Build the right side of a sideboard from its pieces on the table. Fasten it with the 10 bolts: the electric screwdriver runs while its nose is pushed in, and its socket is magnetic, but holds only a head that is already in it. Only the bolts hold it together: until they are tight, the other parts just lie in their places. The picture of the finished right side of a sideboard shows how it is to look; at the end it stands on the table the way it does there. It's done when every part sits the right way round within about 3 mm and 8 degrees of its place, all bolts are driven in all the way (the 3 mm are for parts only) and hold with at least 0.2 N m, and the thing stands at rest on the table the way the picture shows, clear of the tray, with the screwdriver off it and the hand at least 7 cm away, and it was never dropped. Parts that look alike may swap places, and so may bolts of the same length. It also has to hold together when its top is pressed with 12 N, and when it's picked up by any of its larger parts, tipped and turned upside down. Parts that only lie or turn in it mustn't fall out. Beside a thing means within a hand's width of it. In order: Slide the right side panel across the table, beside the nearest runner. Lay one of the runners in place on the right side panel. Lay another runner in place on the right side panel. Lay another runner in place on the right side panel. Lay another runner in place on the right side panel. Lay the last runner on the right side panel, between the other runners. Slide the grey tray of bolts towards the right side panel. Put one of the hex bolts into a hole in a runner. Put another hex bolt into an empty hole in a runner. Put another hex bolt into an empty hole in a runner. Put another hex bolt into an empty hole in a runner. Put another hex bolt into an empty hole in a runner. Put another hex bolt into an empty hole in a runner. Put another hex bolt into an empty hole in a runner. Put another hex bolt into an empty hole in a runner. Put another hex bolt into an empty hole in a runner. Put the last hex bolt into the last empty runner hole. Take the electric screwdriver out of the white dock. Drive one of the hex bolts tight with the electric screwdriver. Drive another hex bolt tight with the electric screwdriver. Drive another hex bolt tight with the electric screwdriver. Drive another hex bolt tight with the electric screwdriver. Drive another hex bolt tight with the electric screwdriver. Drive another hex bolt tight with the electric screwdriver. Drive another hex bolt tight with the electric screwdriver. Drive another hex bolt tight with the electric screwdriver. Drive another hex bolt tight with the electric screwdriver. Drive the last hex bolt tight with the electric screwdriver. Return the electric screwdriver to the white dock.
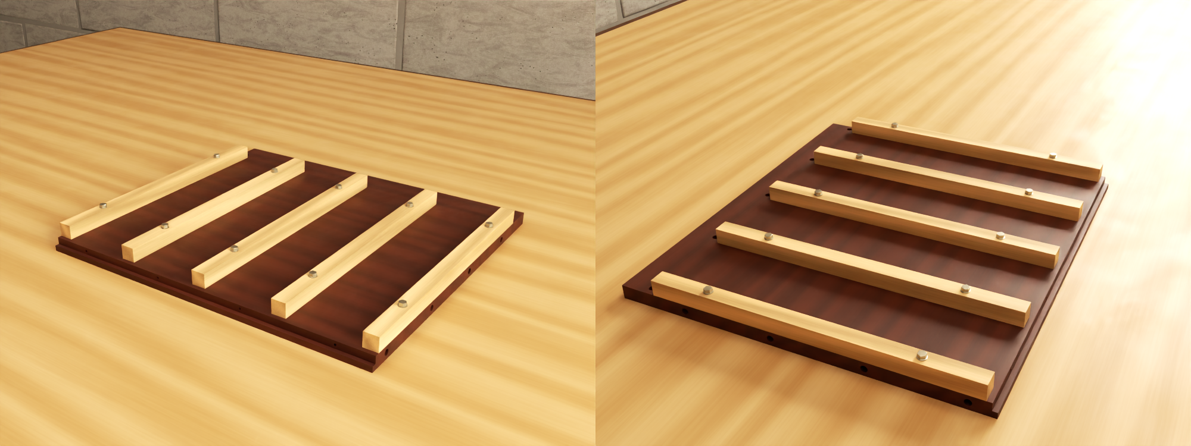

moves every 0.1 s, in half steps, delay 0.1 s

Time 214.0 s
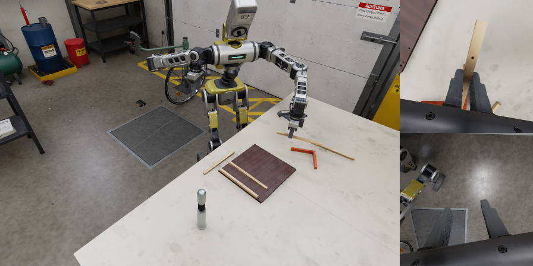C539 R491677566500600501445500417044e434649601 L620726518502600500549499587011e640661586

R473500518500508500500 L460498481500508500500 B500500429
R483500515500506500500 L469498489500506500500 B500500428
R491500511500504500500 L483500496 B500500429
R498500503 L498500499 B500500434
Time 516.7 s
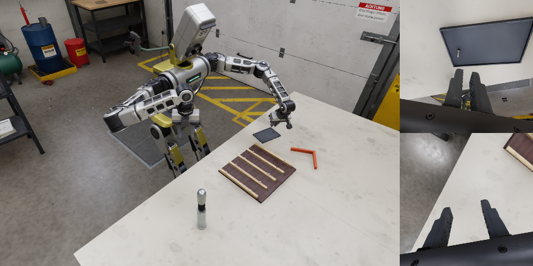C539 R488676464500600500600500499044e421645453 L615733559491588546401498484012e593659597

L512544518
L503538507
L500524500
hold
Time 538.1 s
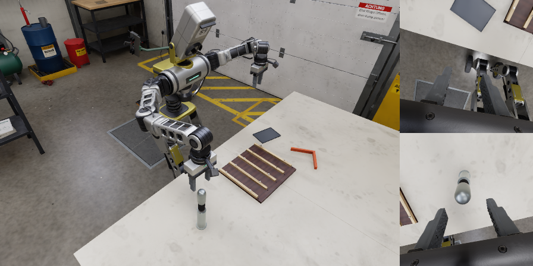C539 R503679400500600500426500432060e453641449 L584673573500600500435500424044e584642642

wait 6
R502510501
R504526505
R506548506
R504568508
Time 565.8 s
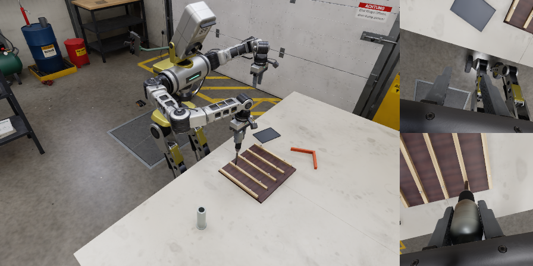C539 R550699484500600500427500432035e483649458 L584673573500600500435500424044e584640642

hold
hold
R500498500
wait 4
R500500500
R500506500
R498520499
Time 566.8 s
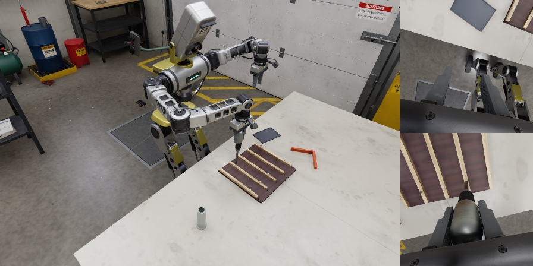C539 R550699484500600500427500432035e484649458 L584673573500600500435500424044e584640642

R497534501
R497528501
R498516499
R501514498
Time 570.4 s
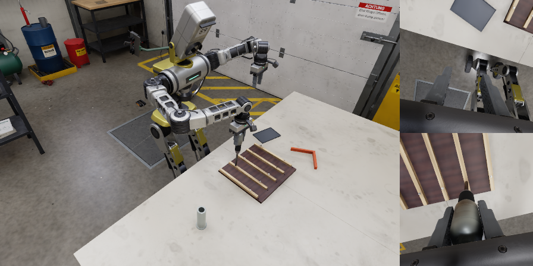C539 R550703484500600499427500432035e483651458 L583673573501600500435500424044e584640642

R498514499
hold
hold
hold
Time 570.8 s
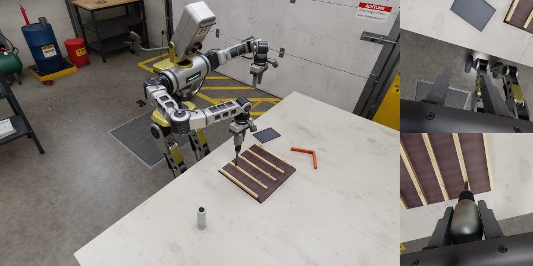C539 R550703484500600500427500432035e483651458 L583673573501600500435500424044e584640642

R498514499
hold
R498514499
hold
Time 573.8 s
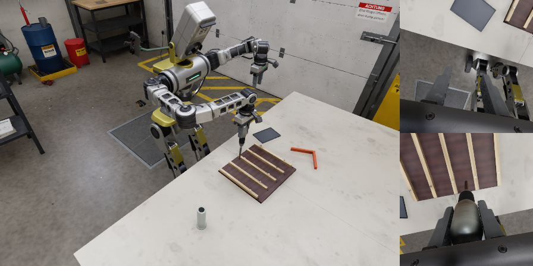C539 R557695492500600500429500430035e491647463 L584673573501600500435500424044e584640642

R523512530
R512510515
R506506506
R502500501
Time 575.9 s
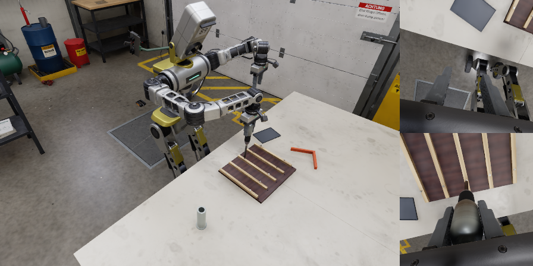C539 R564699497500600500427500432035e498649468 L584673573500600500435500424044e584640642

R500500500
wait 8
R500502500
R498506499
R498520499
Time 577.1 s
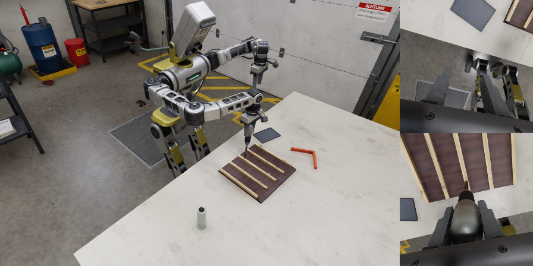C539 R564699497500600500427500432035e498649468 L584673573500600500435500424044e584640642

R497534498
R497528498
R499518497
R501514498
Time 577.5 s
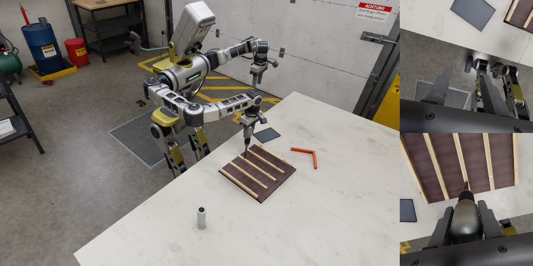C539 R564702497501600500427501432035e497650468 L583673574501600500435500424044e584640642

hold
hold
hold
hold
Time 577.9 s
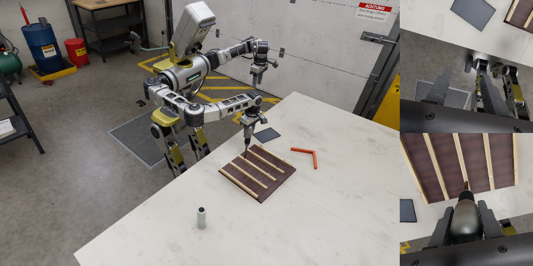C539 R564702497500600500427500432035e498650468 L583673573501600500435500424044e584641642

hold
hold
hold
hold
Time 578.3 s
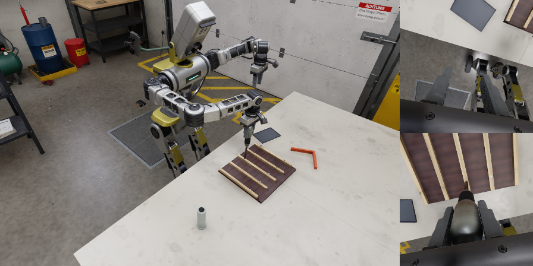C539 R564702497500600500427500432035e498650468 L583673573501600500435500424044e584640642

R498512499
hold
R498512499
hold
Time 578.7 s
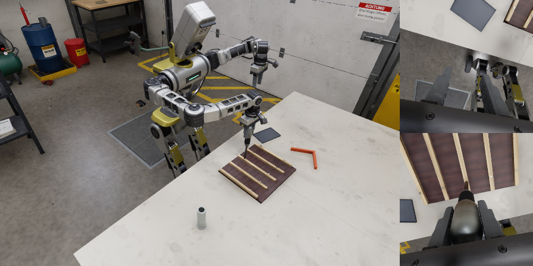C539 R564702497501600500427500432035e498651468 L583673573501600500435500424044e584640642

R498512499
hold
R498512499
hold
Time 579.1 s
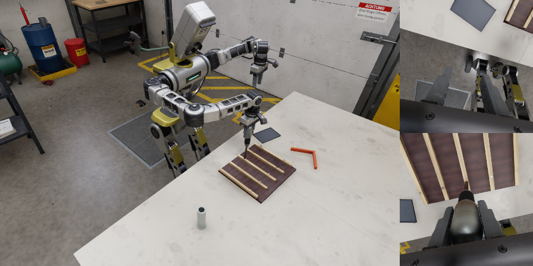C539 R564702497501600500427500432035e498651468 L583673573501600500435500424044e584640642

R498512499
hold
R498512499
hold
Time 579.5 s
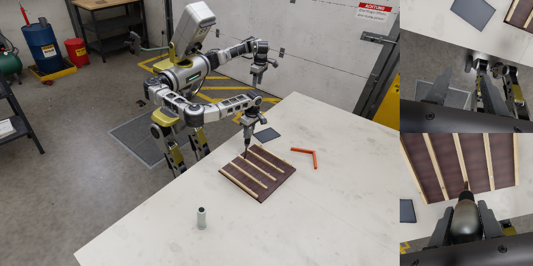C539 R564702497501600500427500432035e498651468 L583673573501600500435500424044e584640642

R498514499
hold
hold
hold
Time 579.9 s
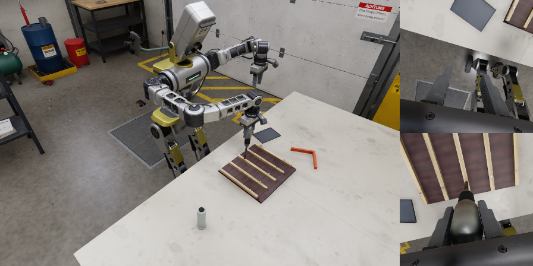C539 R564703497501600500427500432035e497651468 L583673573501600500435500424044e584640642

hold
hold
hold
R498514499
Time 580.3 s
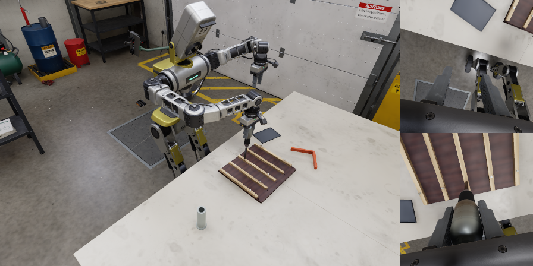C539 R564703497501600500427500432035e497651468 L583673573501600500435500424044e584640642

hold
hold
hold
R498514499
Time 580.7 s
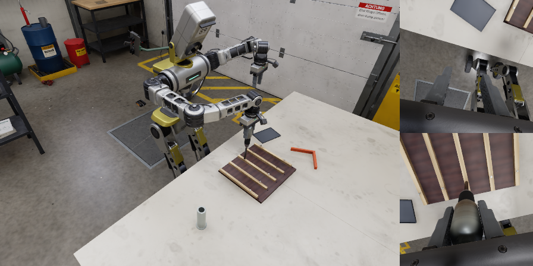C539 R564703497501600500427500432035e497651468 L583673573501600500435500424044e584640642

hold
hold
R500514500
hold
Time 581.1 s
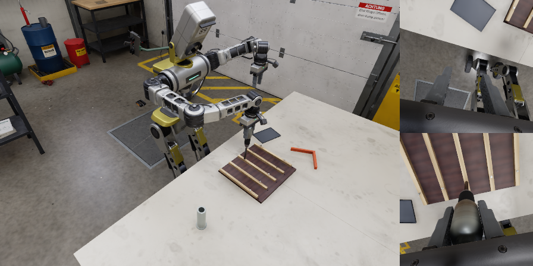C539 R564703497501600500427500432035e498651468 L583673573501600500435500424044e584640642

R498514499
hold
R498514499
hold
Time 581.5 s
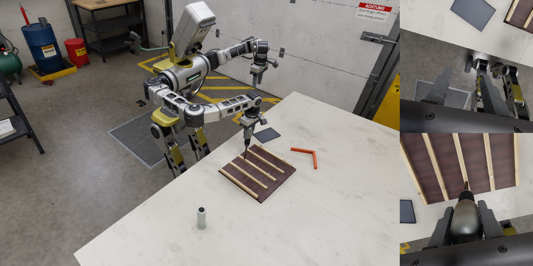C539 R564703497501600500427500432035e498651468 L583673573501600500435500424044e584640642

R498514499
hold
hold
hold
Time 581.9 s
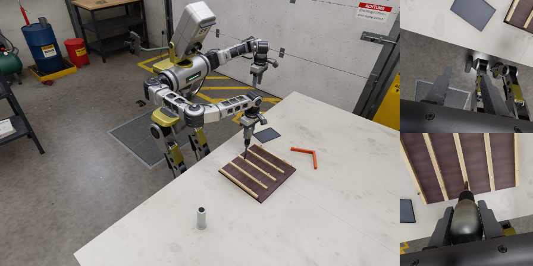C539 R564703497501600500427500431035e498651468 L583673573501600500435500424044e584640642

hold
hold
hold
hold
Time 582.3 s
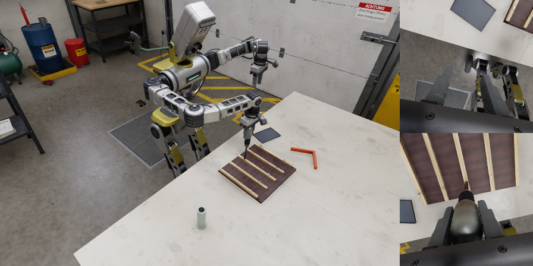C539 R564703497501600500427500432035e498651468 L583673573501600500435500424044e584640642

hold
hold
hold
R500508500
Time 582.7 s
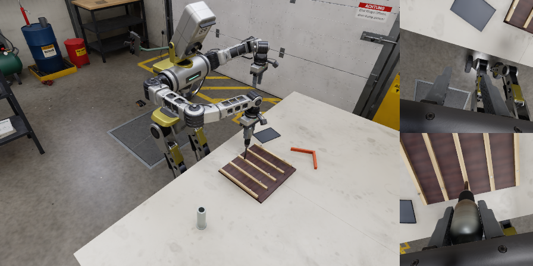C539 R564703497501600500427500432035e498651468 L583673573501600500435500424044e584640642

R501500498
R501496498500496500500
R501496498500490500500
R502490501
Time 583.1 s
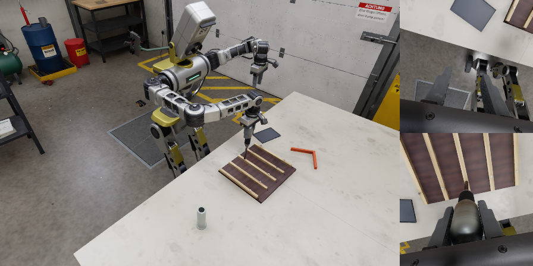C539 R564702497500600500428500431035e498651468 L584673573501600500435500424044e584641642

R502482501
R502468504498498499500
R506464509
R523474530500502500500
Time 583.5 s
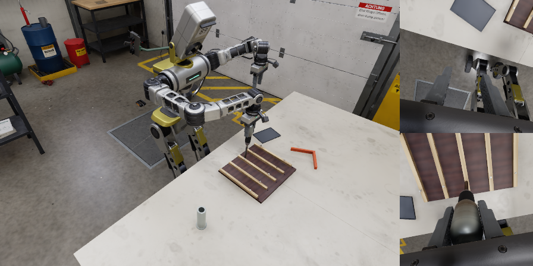C539 R564699497500600500431500428035e498649469 L584673573501600500435500424044e584640642

R542490552500506500500
R548498558500506500500
R542500552500506500500
R529506536
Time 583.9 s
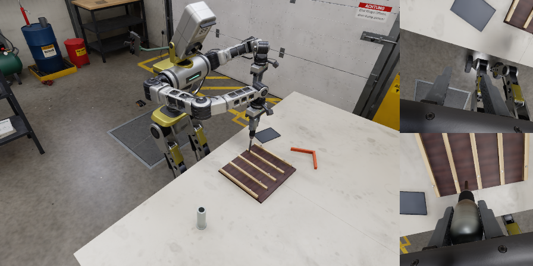C539 R572696506500600500429500430035e506647477 L584673573501600500435500424044e584640642

R517512521
R508510510
R502502504500502500500
hold
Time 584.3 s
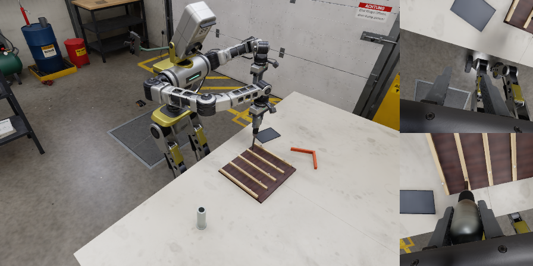C539 R576698512500600500427500431035e510648483 L584673573501600500435500424044e584640642

hold
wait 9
R499500497
R503502492
R505504489
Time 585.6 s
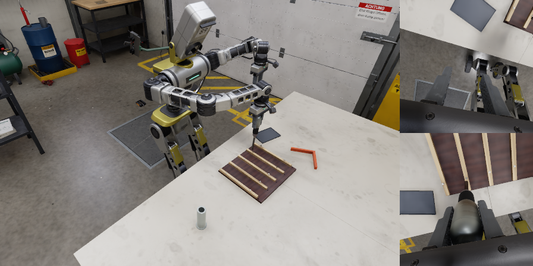C539 R576698511500600500427500432035e510648483 L584673573500600500435500424044e584640642

R507504490
R504502493
R502500497
R500500500
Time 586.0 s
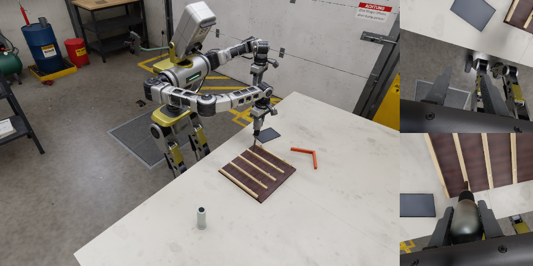C539 R578699509500600500427500432035e510648484 L584673573500600500435500424044e584640642

hold
hold
hold
R500498500
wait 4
R500500500
R500504500
R497518501
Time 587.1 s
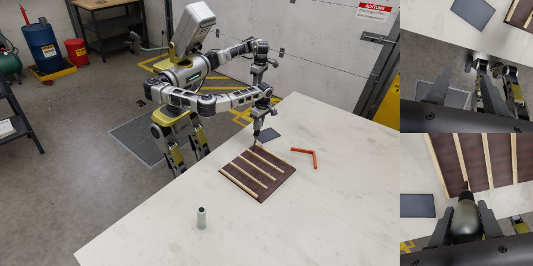C539 R578699509500600500427500432035e510648484 L584673573500600500435500424044e584640642

R496534499
R497530498
R501520498
R501518498
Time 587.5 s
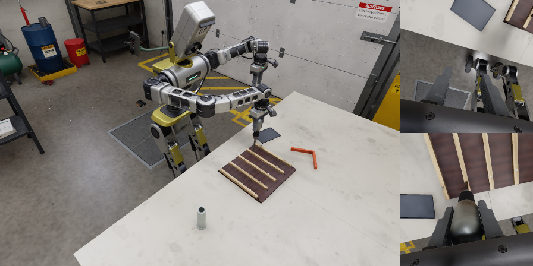C539 R577701510501600500427501432035e510649483 L583673574501600500435500424044e584640642

R501516498
hold
hold
hold
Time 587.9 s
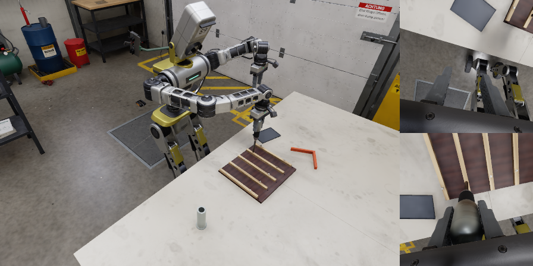C539 R578702509500600500427500432035e510650484 L583673573501600500435500424044e584641642

hold
hold
hold
hold
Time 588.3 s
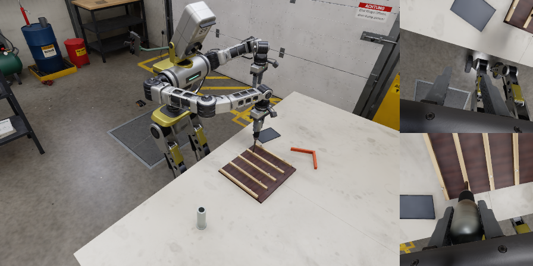C539 R578702509500600500427500432035e510650484 L583673573501600500435500424044e584640642

R498512499
hold
R498514499
hold
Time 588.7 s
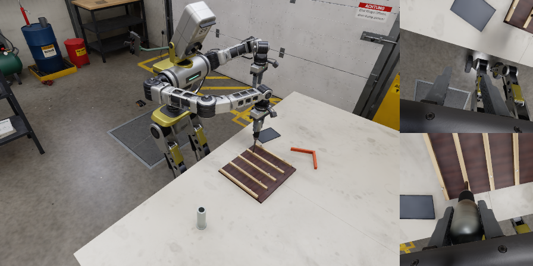C539 R578702509500600500427500432035e510650484 L583673573501600500435500424044e584640642

hold
hold
hold
hold
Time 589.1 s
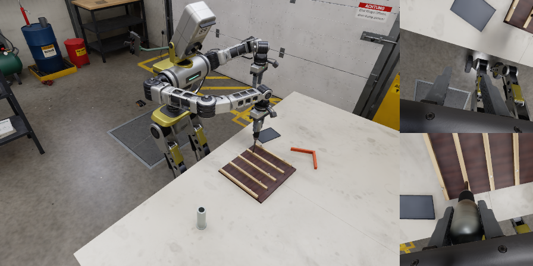C539 R578702509500600500427500432035e510650483 L583673573501600500435500424044e584640642

hold
hold
R500514500
hold
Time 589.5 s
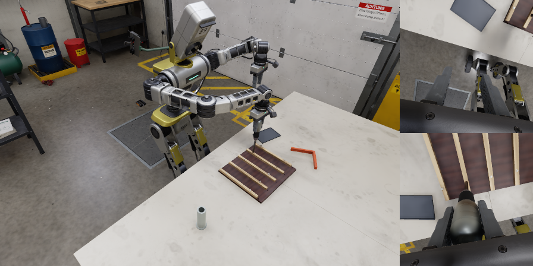C539 R578702509500600500427500432035e510650484 L583673573501600500435500424044e584640642

hold
hold
hold
R498514499
